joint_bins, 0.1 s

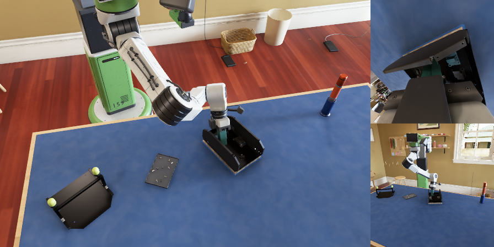R joints 0 85 -135 126 40 -79 -117, 648 271 802, 42 -4 -91, -89 16 -42, 5. Torso joints 442. Base. Camera 1274 -228 1819, -59 30 -75, 45 89 0

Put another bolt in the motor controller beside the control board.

128 128 128 128 128 128 128 0 128 128 128 128
